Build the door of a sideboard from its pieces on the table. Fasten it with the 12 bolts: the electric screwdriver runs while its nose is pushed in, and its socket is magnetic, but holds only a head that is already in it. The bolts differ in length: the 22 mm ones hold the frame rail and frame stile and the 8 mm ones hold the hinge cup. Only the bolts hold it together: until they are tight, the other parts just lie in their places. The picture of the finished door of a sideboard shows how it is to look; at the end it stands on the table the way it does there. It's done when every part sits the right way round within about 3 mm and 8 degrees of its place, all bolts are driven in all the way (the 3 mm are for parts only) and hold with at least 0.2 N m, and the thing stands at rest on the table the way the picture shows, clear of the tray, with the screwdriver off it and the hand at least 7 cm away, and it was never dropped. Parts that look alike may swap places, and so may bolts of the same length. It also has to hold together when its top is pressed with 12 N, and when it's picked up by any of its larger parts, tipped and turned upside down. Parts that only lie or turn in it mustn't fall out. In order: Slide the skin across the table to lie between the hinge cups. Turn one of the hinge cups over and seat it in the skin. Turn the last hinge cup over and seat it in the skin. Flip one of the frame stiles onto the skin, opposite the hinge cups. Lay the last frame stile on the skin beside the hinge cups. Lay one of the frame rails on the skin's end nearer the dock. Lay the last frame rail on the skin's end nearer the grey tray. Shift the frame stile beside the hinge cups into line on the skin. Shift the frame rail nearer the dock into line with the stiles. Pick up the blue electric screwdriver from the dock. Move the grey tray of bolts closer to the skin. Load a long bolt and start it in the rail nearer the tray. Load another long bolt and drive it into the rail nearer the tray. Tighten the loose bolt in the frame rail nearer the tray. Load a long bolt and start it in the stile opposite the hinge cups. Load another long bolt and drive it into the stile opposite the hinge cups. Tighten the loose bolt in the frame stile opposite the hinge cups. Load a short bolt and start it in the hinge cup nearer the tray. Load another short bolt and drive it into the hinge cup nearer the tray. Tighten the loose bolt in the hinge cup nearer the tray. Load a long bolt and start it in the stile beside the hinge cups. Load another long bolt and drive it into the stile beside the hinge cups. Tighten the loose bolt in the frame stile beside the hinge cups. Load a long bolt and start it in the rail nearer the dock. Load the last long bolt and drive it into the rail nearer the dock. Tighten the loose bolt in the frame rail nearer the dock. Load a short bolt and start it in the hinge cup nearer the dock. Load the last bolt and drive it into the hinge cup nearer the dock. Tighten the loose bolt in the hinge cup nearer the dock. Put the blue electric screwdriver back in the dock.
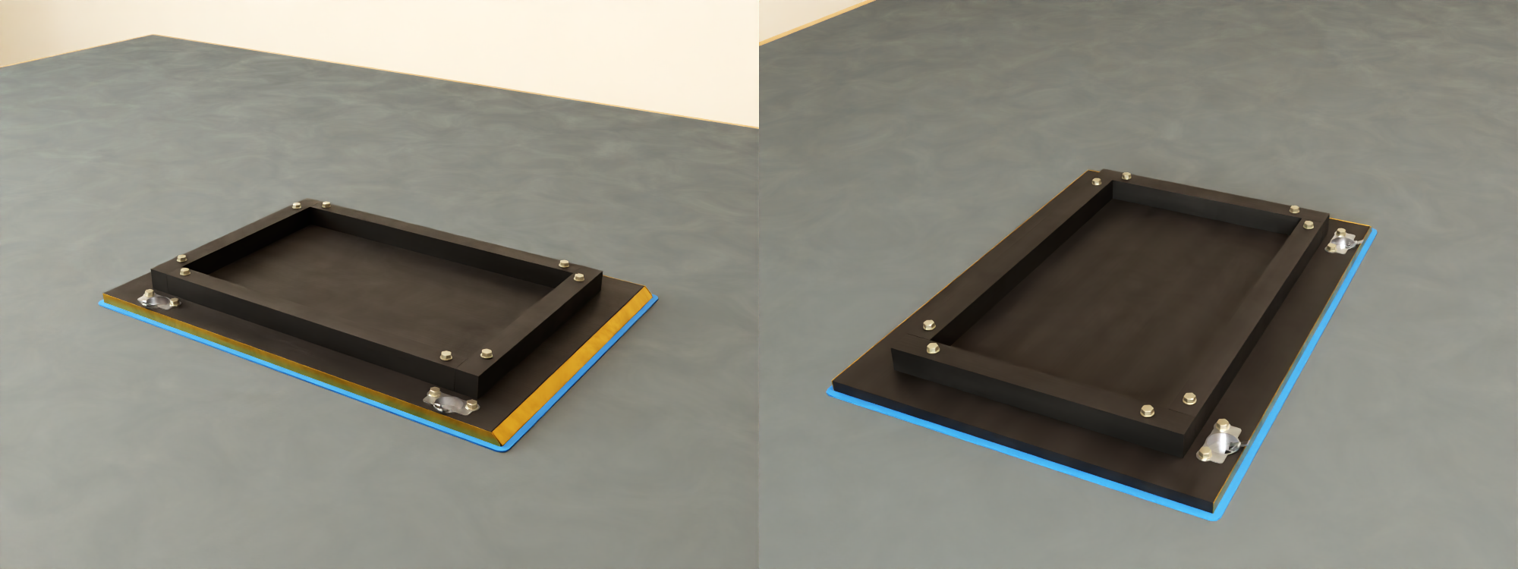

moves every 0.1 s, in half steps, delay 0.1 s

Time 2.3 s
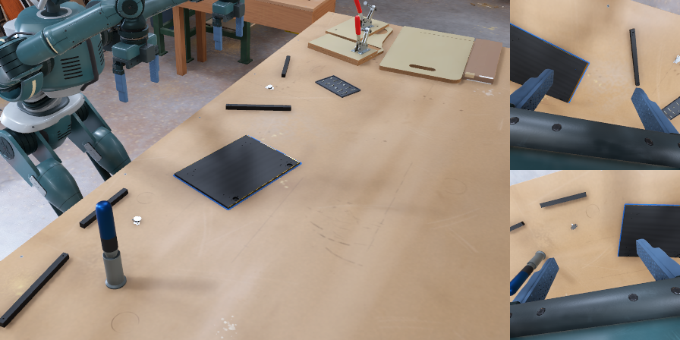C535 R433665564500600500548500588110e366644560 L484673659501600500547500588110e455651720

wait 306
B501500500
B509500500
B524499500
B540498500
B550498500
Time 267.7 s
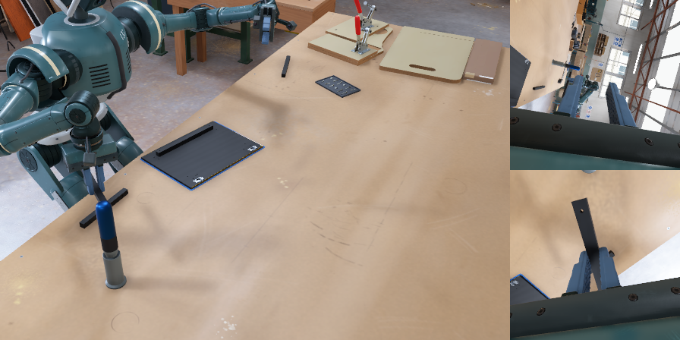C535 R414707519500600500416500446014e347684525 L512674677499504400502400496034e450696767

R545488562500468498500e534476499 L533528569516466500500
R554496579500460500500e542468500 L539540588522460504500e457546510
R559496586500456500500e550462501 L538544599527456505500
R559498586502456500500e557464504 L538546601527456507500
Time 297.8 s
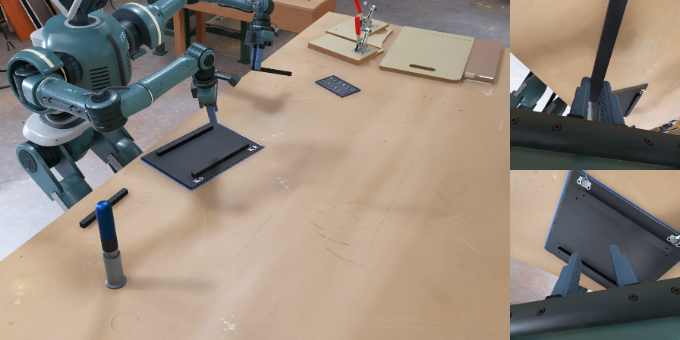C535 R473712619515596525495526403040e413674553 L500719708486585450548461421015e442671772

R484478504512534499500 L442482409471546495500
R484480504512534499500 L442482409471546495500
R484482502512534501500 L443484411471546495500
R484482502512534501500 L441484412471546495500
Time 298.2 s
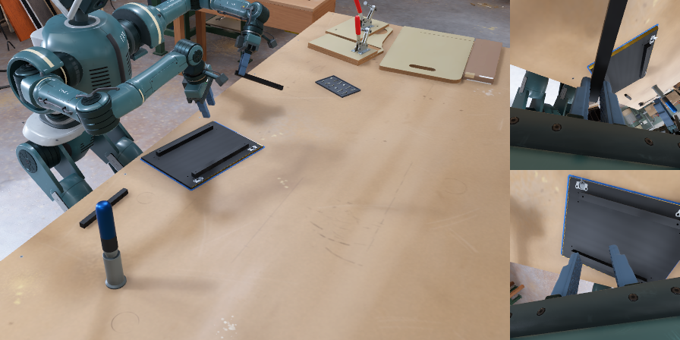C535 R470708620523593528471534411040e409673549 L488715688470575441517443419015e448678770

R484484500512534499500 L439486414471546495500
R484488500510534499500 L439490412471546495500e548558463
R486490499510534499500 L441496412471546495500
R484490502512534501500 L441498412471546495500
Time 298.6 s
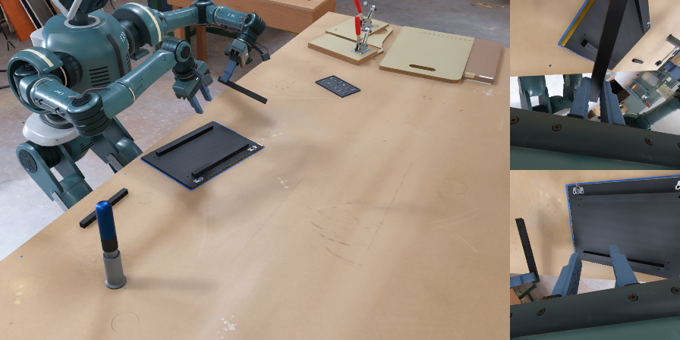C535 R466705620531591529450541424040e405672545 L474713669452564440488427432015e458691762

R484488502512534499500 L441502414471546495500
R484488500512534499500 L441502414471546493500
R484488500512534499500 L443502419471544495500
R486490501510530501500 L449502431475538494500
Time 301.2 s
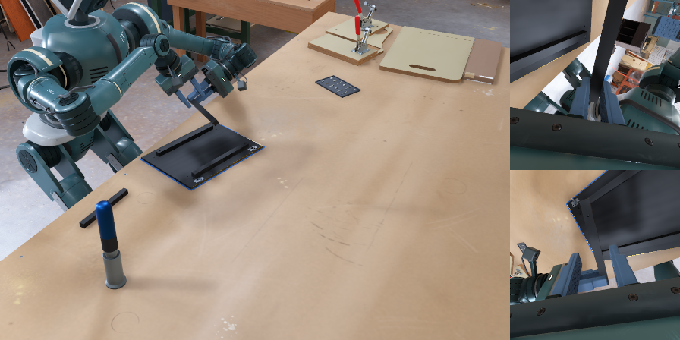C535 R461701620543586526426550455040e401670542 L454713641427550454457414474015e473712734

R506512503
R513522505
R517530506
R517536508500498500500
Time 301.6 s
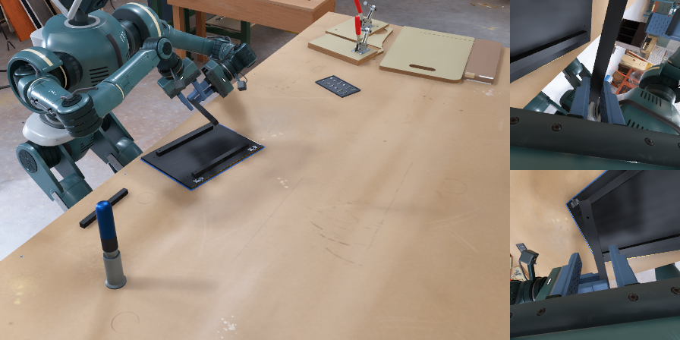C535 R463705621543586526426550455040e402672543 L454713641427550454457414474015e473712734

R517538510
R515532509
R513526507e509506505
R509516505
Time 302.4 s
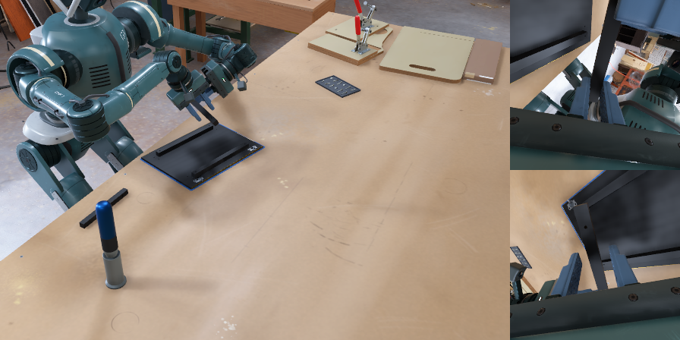C535 R467714623543586526427550454040e405675545 L454714641427550454457414474015e472711734

R500500500
hold
hold
hold
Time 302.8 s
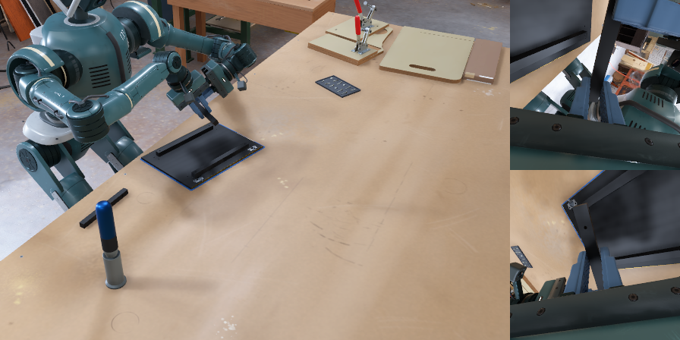C535 R467714623543586527427551455015e405676545 L454713641427550454457414474015e472711734

hold
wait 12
L502500500500500500525
hold
L500500500
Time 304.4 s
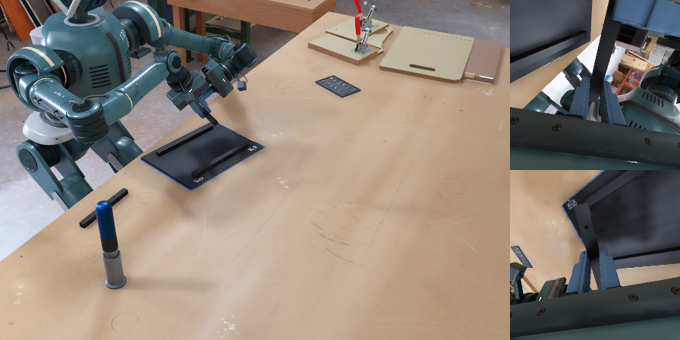C535 R467714623543586527427551455014e405676545 L454713641427550454457414474025e473711734

hold
hold
L504498504
L509496505
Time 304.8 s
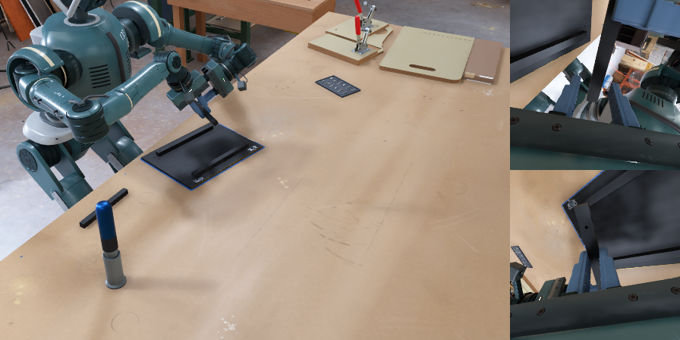C535 R467714623543586527427551455014e405676545 L454713641427550454457414474040e473711734

L517488510
L526482515
R498500498498500502500 L530478519
R498502496 L530478517
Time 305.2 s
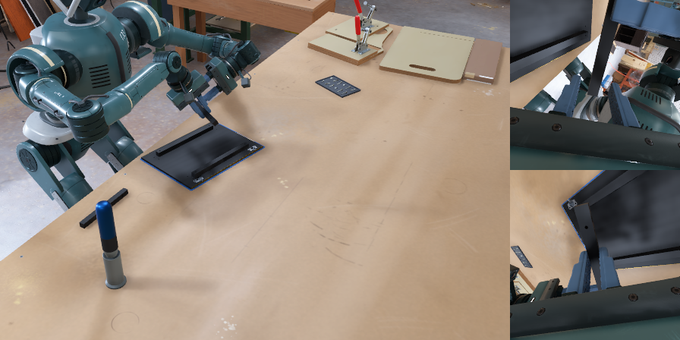C535 R467714623543586527427550455014e405676545 L459711644427550454457413474040e473709735

R493506487495496507500 L524484514
R485512473489490513500 L517488510
R475524454482486520500 L509494507
R468536439477482527500
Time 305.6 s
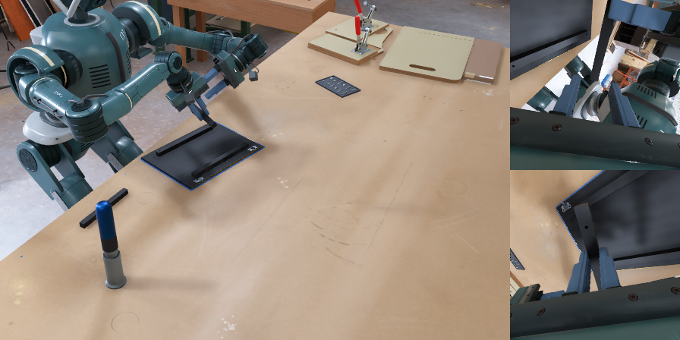C535 R465715619535591524426542448014e404675544 L463707647427550454457413474040e474707735

R465548431475480529500
R463558433475480531500
R466562439477482529500
R472556447478484524500
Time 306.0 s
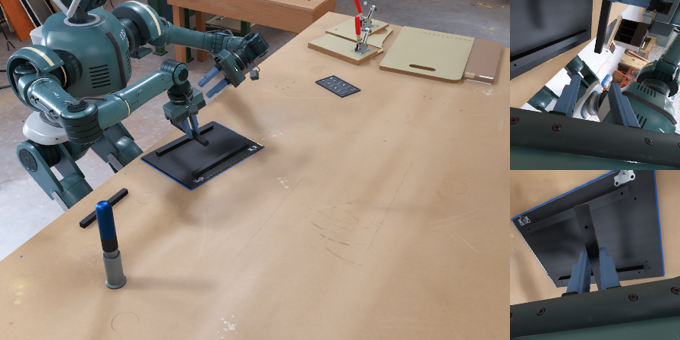C535 R457727605512599510428516432014e402676542 L463707647427550454457414474040e474707735

R480542460484488518500
R487528475491492511500
R495516486494496505500
hold
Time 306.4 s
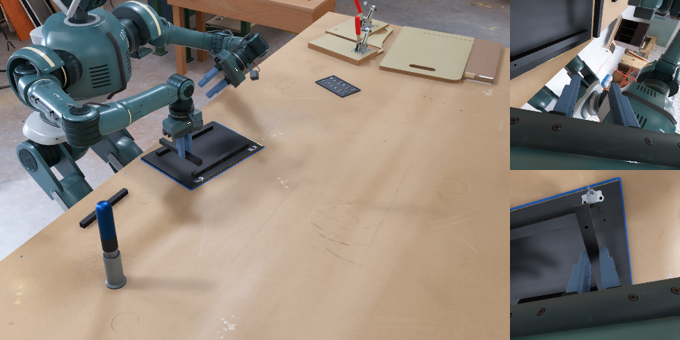C535 R453735597500600501433501426014e402678542 L463707647427550454457414474040e474707735

R500500500
hold
hold
hold
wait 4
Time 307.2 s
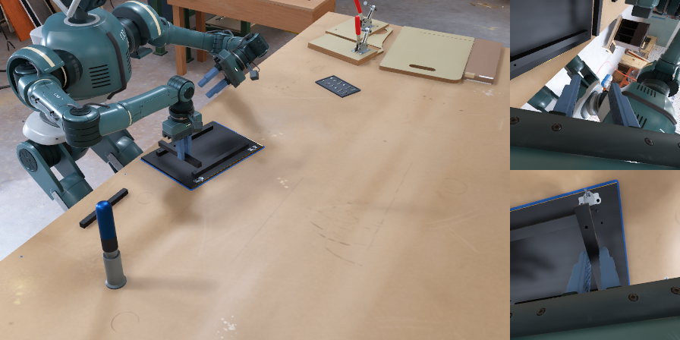C535 R453735597500600500433500426014e402678542 L463707647427550454457414474040e474707735

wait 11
R496502498
R490504497
R483510496
R479516494
R479520494
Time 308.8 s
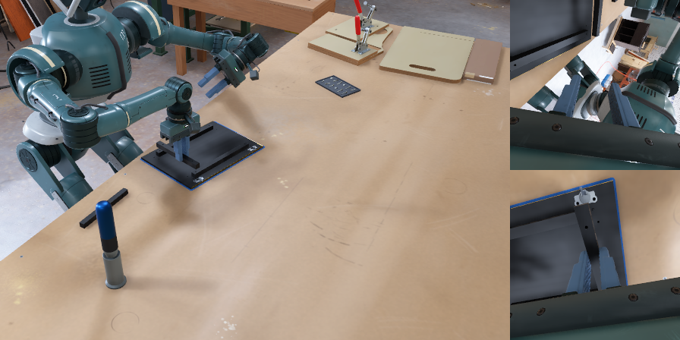C535 R451737596500600500433500426014e400679540 L463707647427550454457413474040e474707735

R483524496
R492524497
R498524498
R502520500
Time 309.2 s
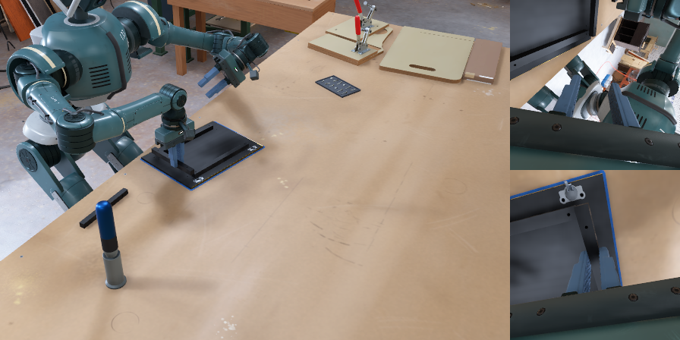C535 R448742596500600500433500426014e398682539 L463707647427550454457414474040e474707735

R502516502
R502512502
R500508502500498500500
hold
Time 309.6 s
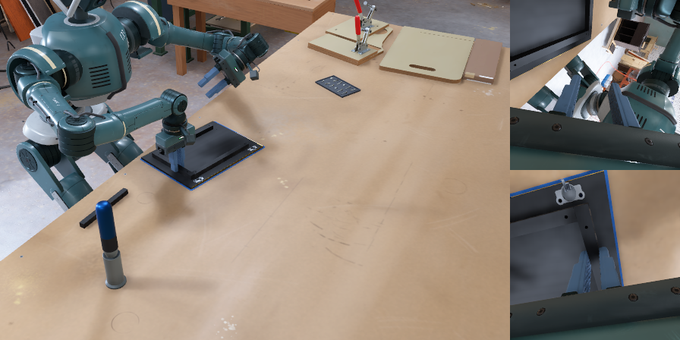C535 R448745596500600500433500425014e399683540 L463707647427550454457414474040e474707735

R502504500500496498500
R502504500500494498500
R500504500500494498500
R500504500500494500500
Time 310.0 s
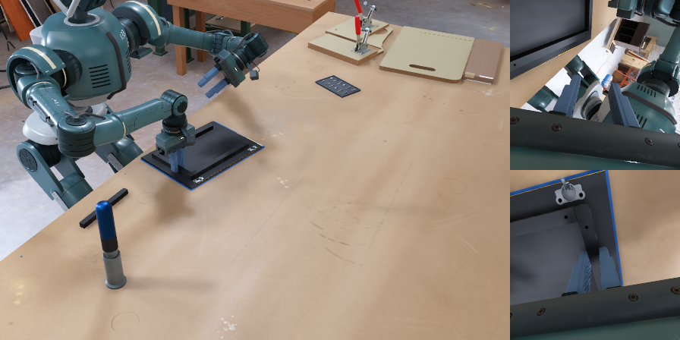C535 R448745596500600500434500425014e399683539 L463707647427550454457414474040e474707735

R500504500500492500500
hold
hold
hold
hold
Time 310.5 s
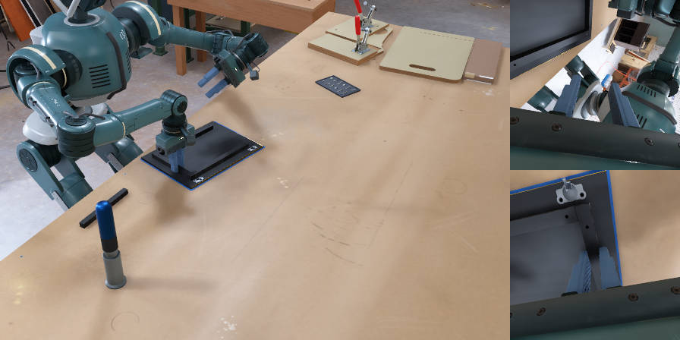C535 R448745596500600500435500424014e399683539 L463707647427550454457414474040e474707735

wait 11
R500504500500496500500
R500504500500498500500
R500504500500500500500
R500504500500502500500
R500504500500504500500
R500504500500504500500
R500502500500504500500
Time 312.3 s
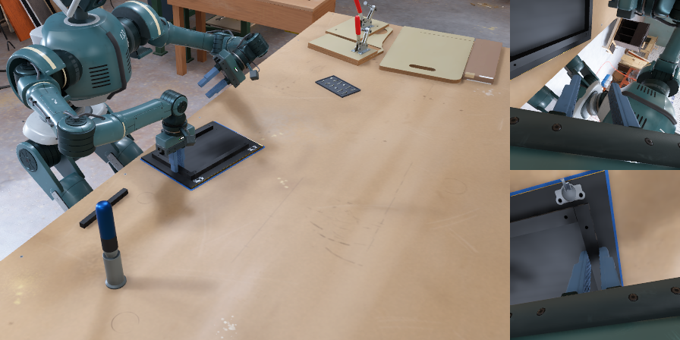C535 R448745596500600500433500425014e399683539 L463707647427550454457414474040e474707735

hold
R500502500500500500500
R500502500500496500500
R500502500500494500500
R500502500500492500500
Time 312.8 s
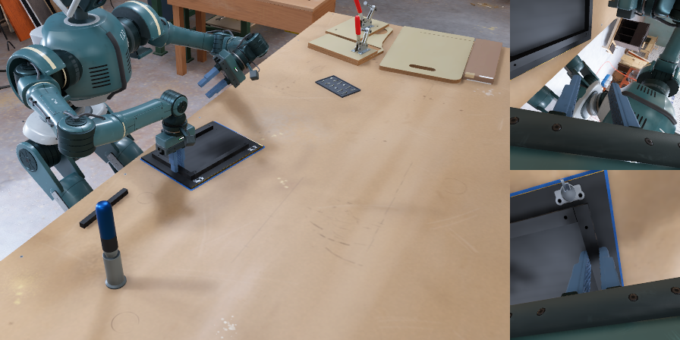C535 R448745596500600500434500425014e399683539 L463707647427550454457414474040e474707735

hold
R500502500500494500500
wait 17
R500502500500498500500
R500502500500500500500
R500502502500502500500
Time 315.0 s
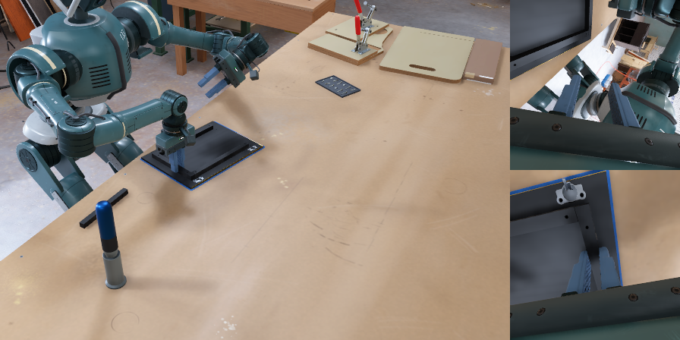C535 R448745596500600500435500424014e399683539 L463707647427550454457414474040e474707735

R500504502500504500500
R500504500500504500500
R500504500500504500500
R500504500500502500500
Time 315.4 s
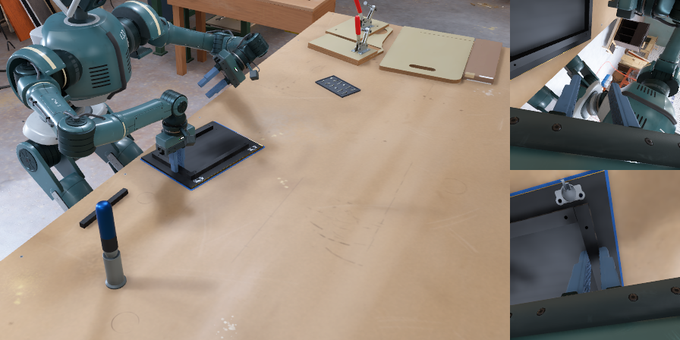C535 R448745596500600500433500426014e399683539 L463707647427550454457414474040e474707735

R500504500500498500500
R502504500500494500500
R502504500500492500500
hold
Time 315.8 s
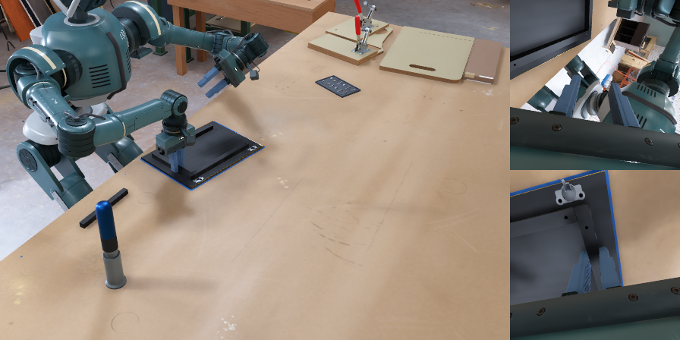C535 R448745596500600500434500425014e399683539 L463707647427550454457414474040e474707735

R502504498500494500500e500494500
hold
R502504498500494500500
hold
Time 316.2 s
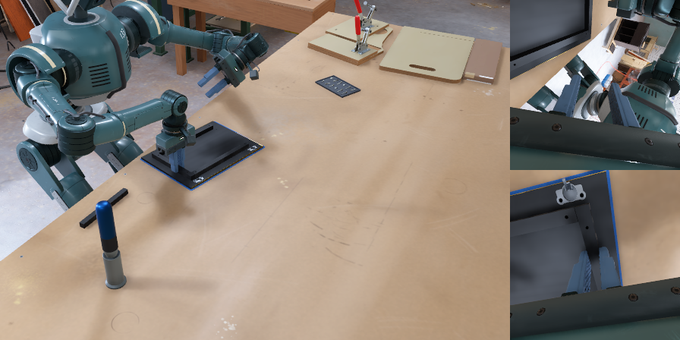C535 R448745596500600500435500424014e399682540 L463707647427550454457414474040e473707735

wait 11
R502504498500496498500
R502504498500498498500
R502504498500500500500
R502504498498504500500
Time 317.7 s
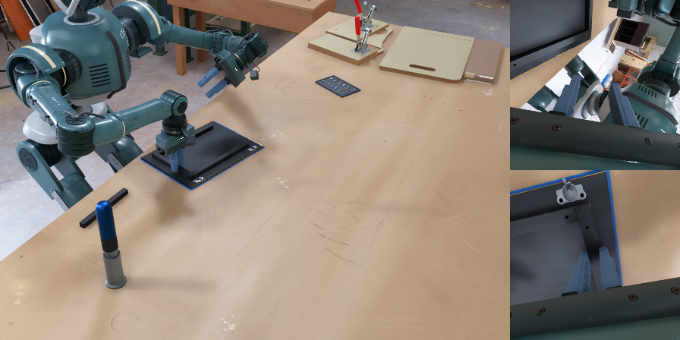C535 R448745596500600501435500424014e399683539 L463707647427550454457414474040e473707735

R502504498498506500500
hold
hold
R500502500
R500502500500498498500
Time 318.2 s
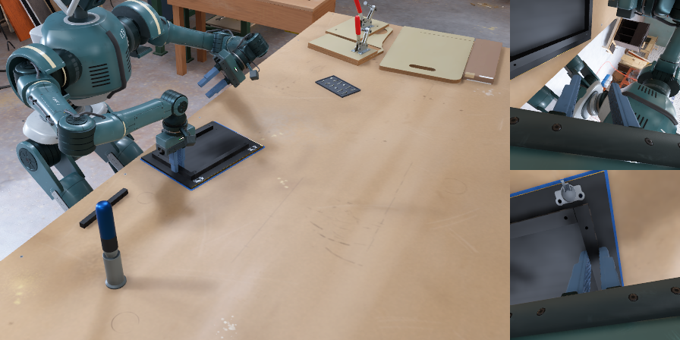C535 R448745596500600500433500426014e399683540 L463707647427550454457414474040e473707735

R500502500500496498500
R498502502500494500500
R498502502500492500500
R498502502500492500500
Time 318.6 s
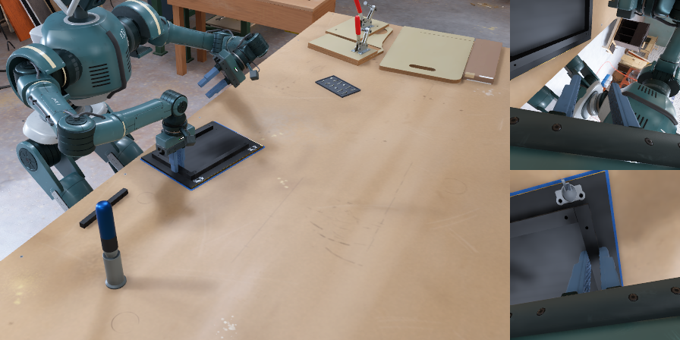C535 R448745596500600500435500424014e399683539 L463707647427550454457414474040e473707735

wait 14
R498502502500496500500
R498502502500498500500
R498500502500500500500
R498494502500502500500
R500486500500502500500
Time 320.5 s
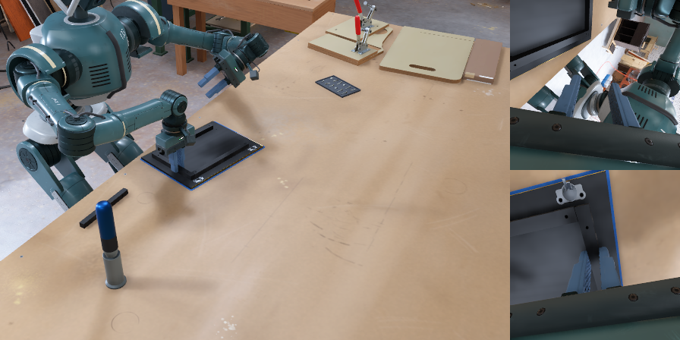C535 R448745596500600500434500425014e399682539 L463707647426550454457413474040e473707735

R504476500500502500500
R508468501
R515468505
R521470506
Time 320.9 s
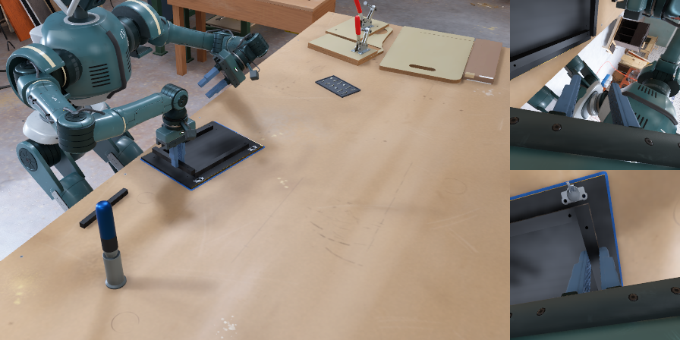C535 R450739596500600500434500425014e400680540 L463707647427550454457414474040e473707735

R523476506
R519484504
R512492501500502500500
hold
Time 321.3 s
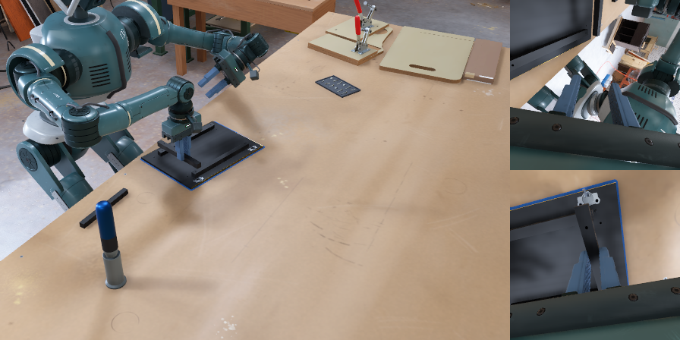C535 R454735597500600500433500426014e402678542 L463707647427550454457414474040e473707735

hold
hold
R500500500
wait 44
R496500500
R490504497
R485508495
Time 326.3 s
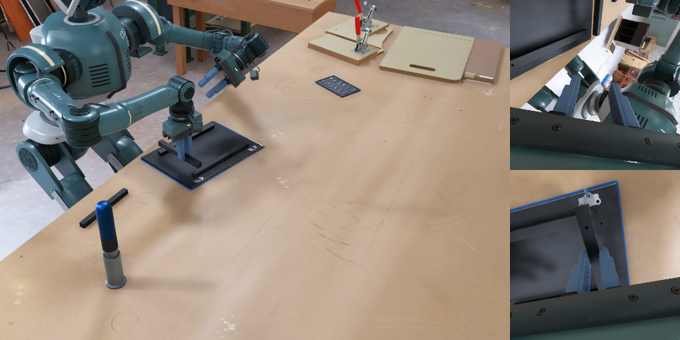C535 R453735597500600500433500426014e401678541 L463707647427550454457413474040e473707735

R479514494
R479520494
R481524496500498500500
R490526497
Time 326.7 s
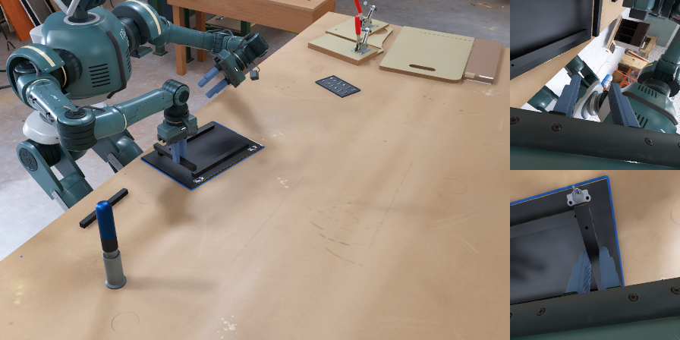C535 R449739596500600500433500426014e399680539 L463707647427550454457414474040e473707735

R496524498
R500522500
R502518502
R502514502
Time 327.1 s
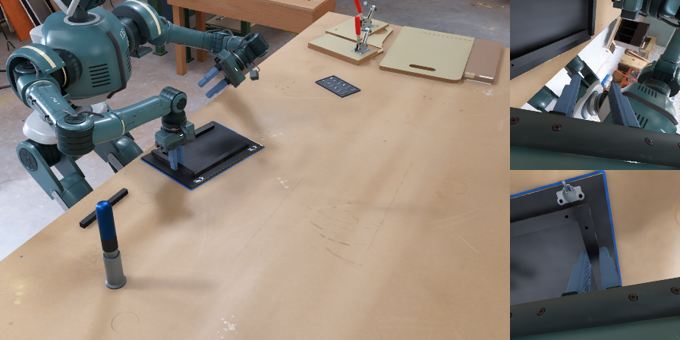C535 R448744595500600500434500425014e399683539 L463707647427550454457414474040e473707735

R500508502
R500504500
R500504500500498500500
R500504500500496500500
R500504500500494500500
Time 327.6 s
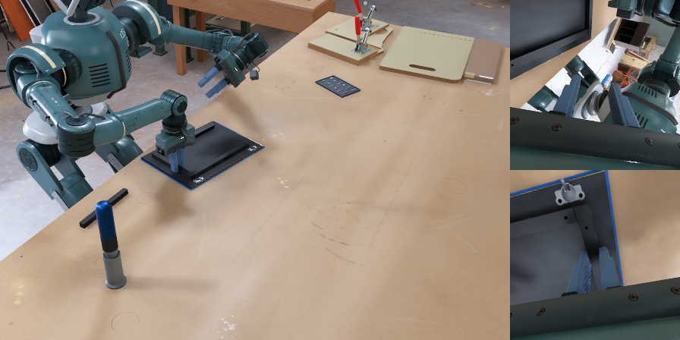C535 R448745596500600500434500425014e399683539 L463707647427550454457414474040e473707735

R500504500500494500500
R500504500500492500500
hold
hold
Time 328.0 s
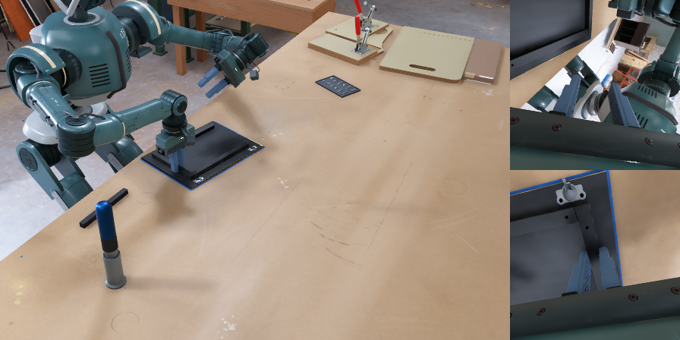C535 R448745596500600500435500424014e399683539 L463707647427550454457414474040e473707735

hold
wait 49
R500504500500496500516
hold
R500500500500498500500
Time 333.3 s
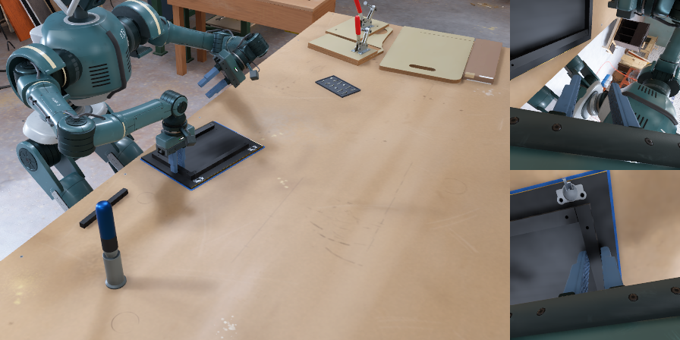C535 R448746596500600500436500423028e399683539 L463707647427550454457414474040e473707735

R500496500500502500500
R500488500
R502474500500504500500
R500460498500502500500
